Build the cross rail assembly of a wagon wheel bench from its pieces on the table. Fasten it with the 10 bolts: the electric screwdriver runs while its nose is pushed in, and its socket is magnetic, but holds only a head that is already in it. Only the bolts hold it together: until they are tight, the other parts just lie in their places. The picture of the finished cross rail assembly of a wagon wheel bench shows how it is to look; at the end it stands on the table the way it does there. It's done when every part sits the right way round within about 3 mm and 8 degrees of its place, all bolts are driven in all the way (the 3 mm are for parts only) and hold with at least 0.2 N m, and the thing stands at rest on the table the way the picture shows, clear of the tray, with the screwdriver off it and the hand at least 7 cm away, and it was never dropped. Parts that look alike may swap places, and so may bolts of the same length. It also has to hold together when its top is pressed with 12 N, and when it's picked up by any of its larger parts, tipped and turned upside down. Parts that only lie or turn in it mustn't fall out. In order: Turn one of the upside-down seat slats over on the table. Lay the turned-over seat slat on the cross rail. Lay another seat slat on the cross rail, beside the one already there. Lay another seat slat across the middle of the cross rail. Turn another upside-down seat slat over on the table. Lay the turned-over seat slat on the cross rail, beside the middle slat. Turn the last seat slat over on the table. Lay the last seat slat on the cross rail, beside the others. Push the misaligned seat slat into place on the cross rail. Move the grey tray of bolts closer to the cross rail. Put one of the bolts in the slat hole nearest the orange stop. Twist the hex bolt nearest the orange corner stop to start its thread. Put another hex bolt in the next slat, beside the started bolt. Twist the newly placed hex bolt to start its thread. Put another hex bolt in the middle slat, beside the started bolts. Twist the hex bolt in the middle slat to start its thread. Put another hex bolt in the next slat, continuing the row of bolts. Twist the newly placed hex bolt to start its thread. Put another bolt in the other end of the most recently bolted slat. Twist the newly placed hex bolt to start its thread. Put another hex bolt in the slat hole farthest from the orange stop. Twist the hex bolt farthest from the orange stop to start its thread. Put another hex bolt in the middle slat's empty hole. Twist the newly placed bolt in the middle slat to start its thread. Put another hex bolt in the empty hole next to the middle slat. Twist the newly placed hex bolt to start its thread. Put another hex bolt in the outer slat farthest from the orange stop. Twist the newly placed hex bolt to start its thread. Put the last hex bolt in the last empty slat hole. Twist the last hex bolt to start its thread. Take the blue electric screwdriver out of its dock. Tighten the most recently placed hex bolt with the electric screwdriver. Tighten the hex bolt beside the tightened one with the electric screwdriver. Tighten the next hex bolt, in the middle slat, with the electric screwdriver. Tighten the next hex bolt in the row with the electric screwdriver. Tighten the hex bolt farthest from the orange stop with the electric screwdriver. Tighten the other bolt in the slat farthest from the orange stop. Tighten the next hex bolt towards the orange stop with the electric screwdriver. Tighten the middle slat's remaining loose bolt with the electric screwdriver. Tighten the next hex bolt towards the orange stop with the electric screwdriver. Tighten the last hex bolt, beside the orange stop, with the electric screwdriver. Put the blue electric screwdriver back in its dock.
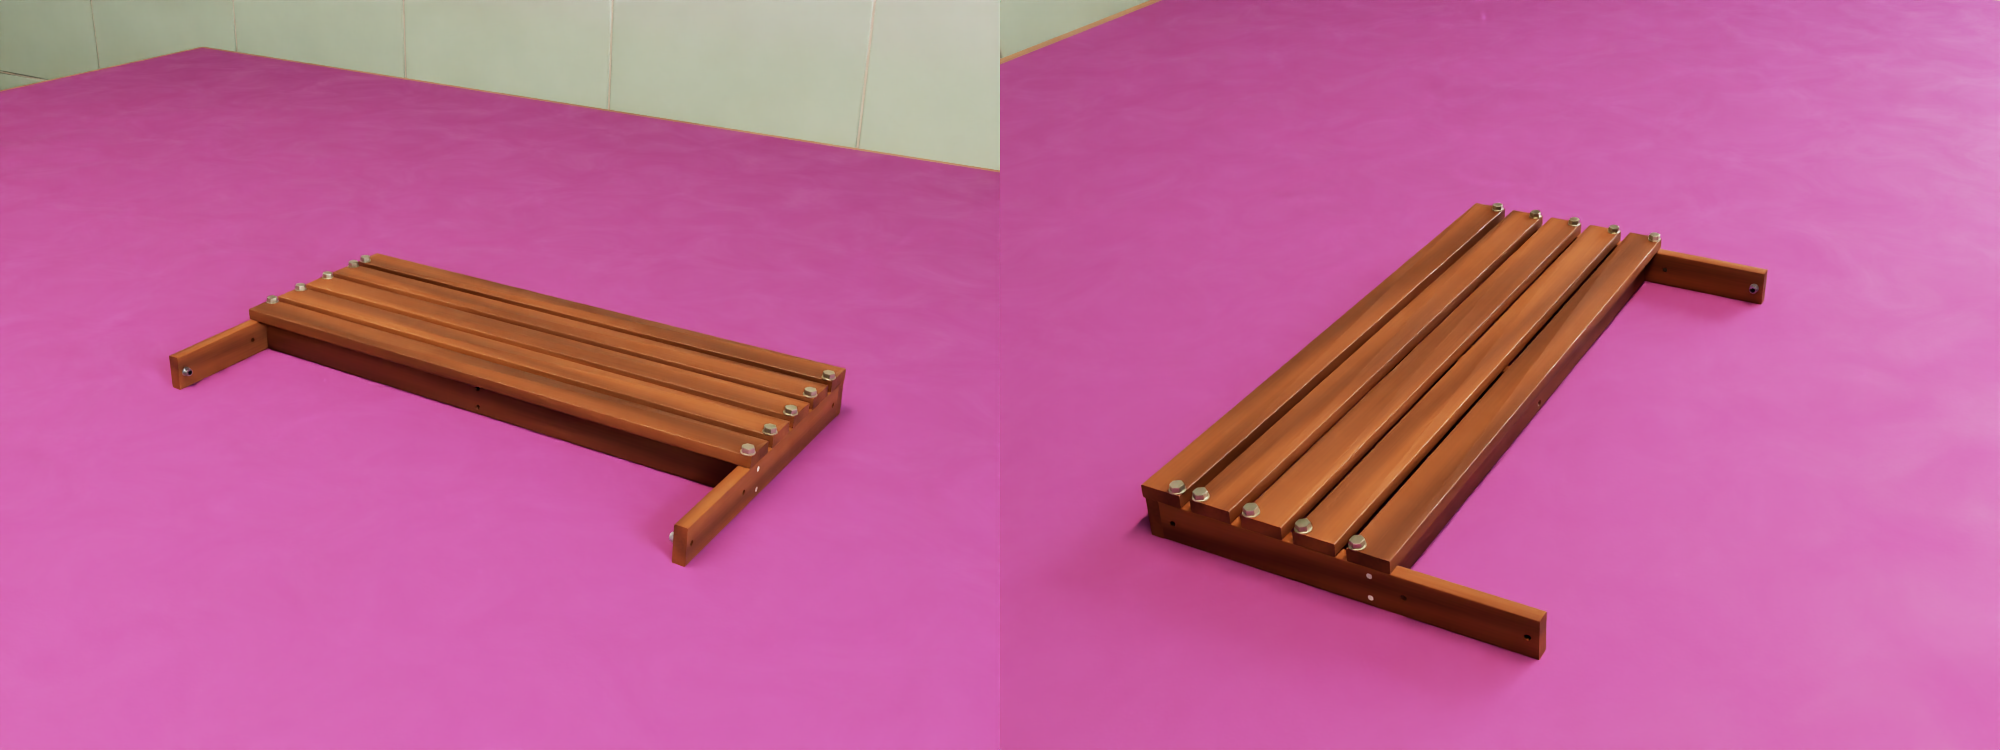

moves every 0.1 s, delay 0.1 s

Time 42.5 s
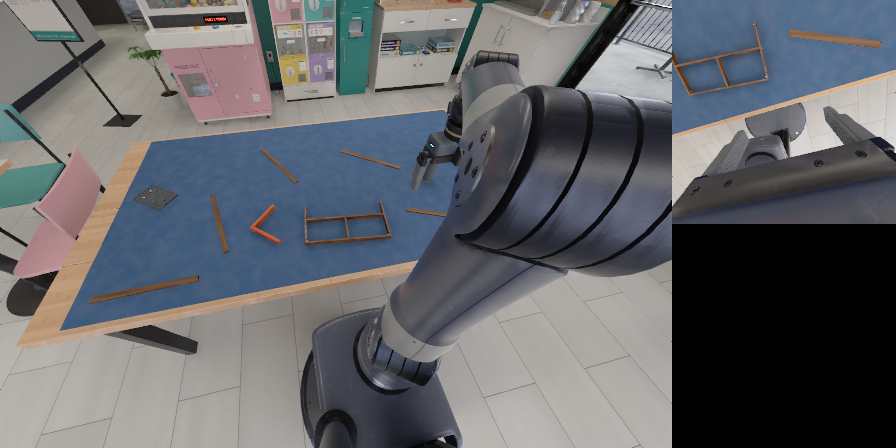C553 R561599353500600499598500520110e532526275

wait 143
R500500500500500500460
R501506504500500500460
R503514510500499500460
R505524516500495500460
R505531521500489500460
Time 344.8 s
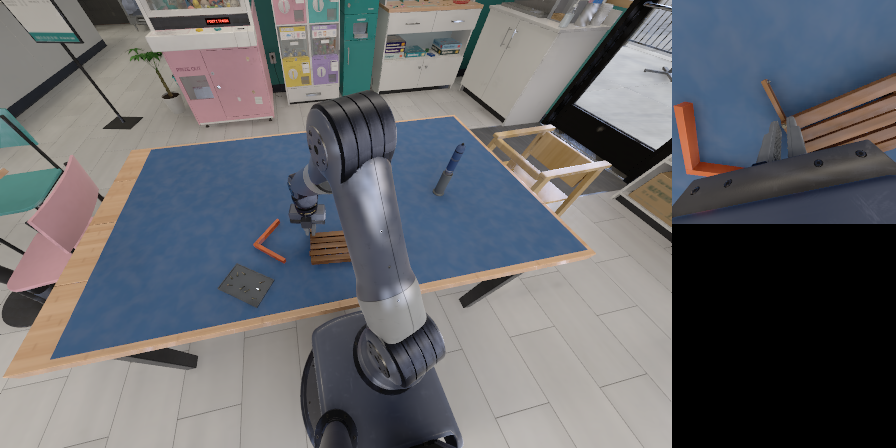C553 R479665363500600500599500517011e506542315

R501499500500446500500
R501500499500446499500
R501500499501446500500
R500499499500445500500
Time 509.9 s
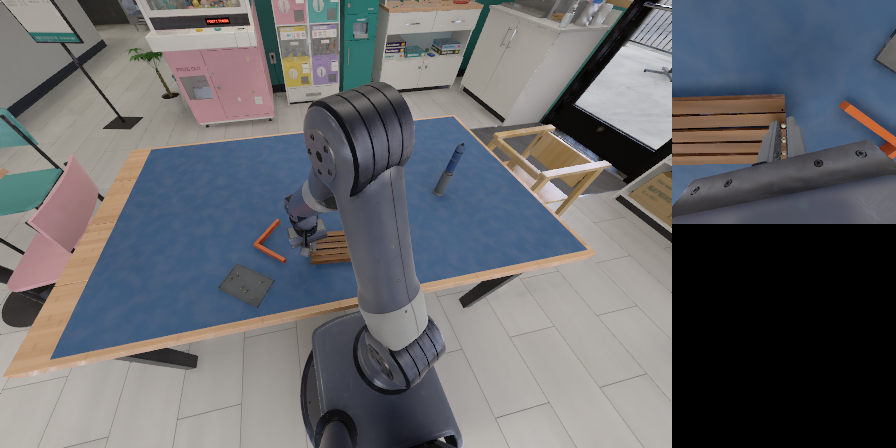C553 R480664345501600503407502464011e508536305

hold
R501500500500500500496
hold
hold
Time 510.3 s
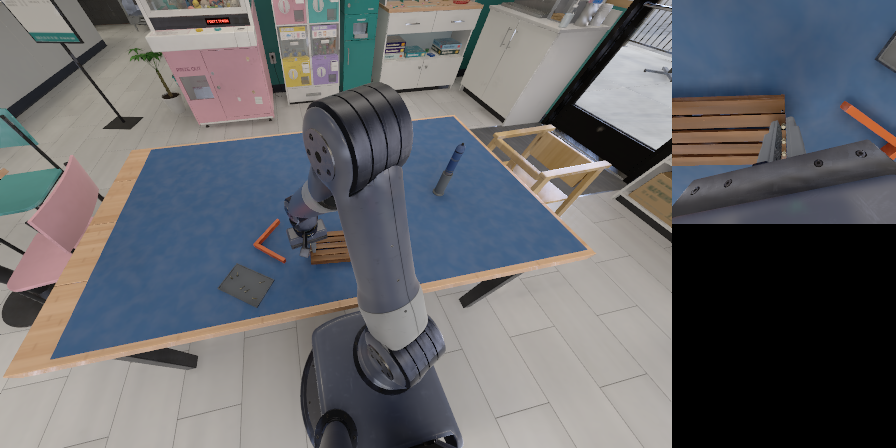C553 R480665345501600502407502464006e507536305

R501499500500500500497
hold
hold
hold
R501501500499500501500
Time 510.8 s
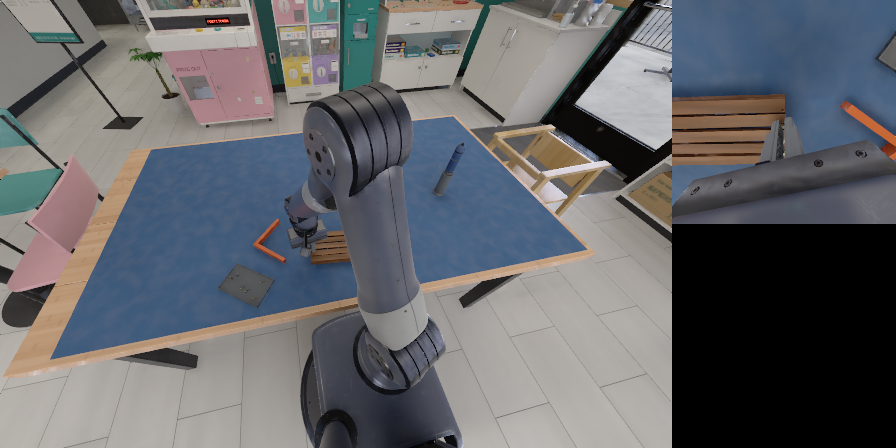C553 R480665345501600502407502464006e507536305

R501502500497502501500
R501501501498511501500
R501501501499523500500
R500501500499537500500
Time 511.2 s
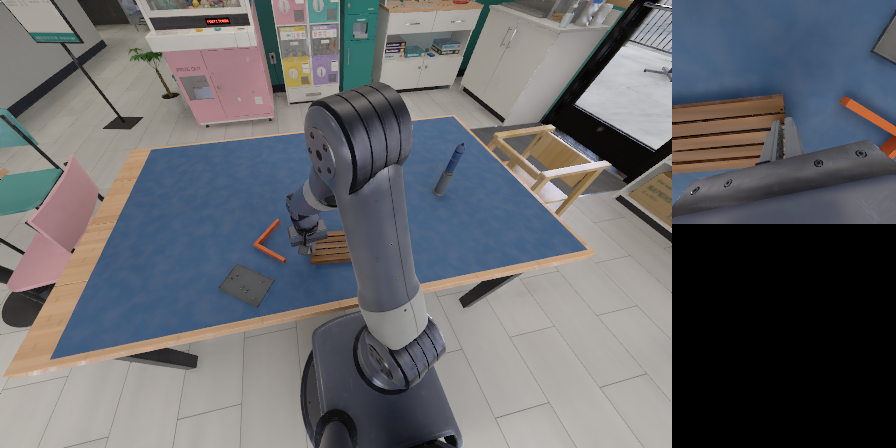C553 R480665345500600500402500481006e508536306

R500501499500549500500
R501501498500552500500
R501501498499554500500
R502501498499553500500
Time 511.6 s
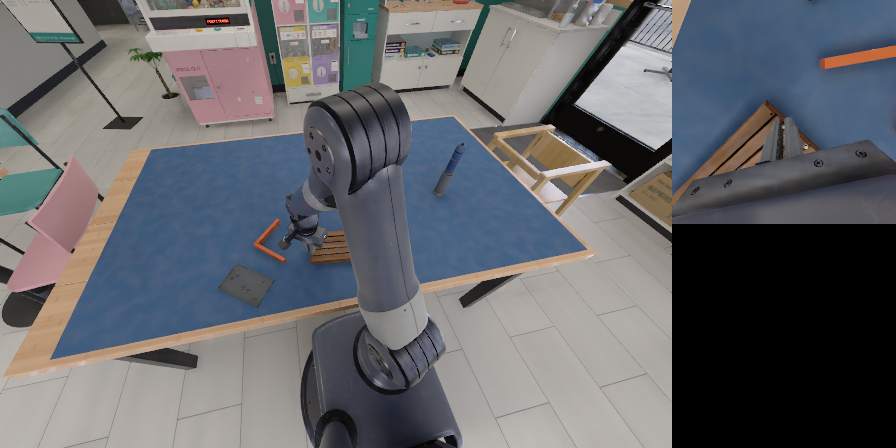C553 R480665345500600500417500555006e507536306

R502501498499553500500
R502501498499555500500
R502501498499555500500
R501501499499554500500
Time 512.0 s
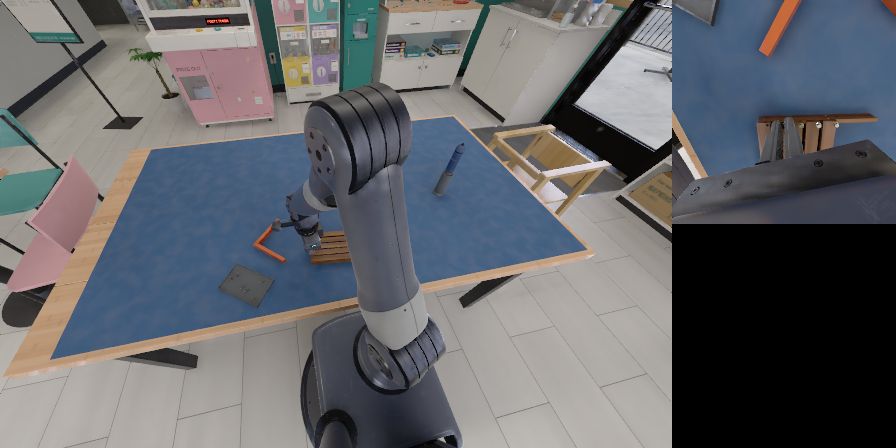C553 R480665345500600500483500599006e508536306

R501501498499554500500
R501501498499554501500
R500501498499554501500
R500501498499555500500
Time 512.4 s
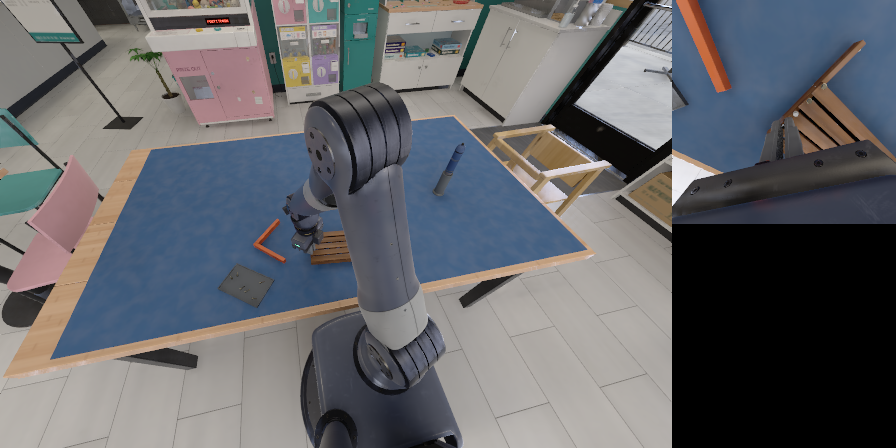C553 R480665345500600500561500579006e508536306

R500501498499554500500
R500501498499554501500
R500501498499554501500
R500501498499554501500
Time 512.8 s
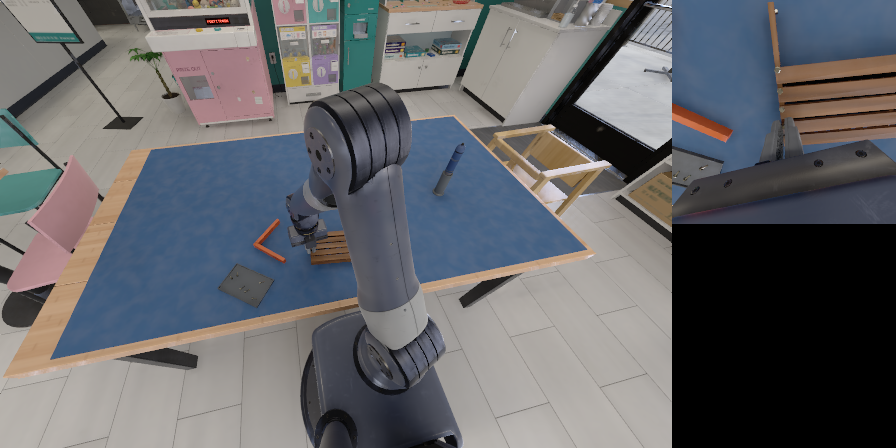C553 R480665345500600500599500510006e507536306

R500501498499555501500
R500501498499554500500
R500501499499554500500
R500501499500555501500
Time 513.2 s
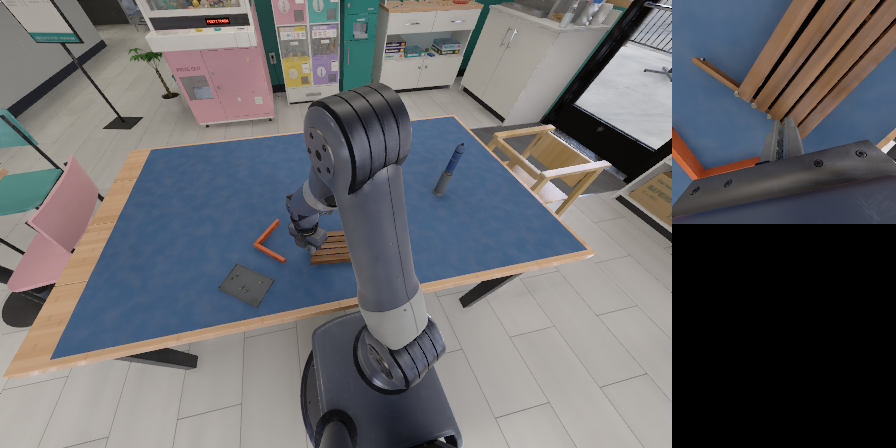C553 R480665345501600500575499434006e507536306

R500501499500555501500
R500501499499554501500
R500501499499553501500
R500501499500554500500
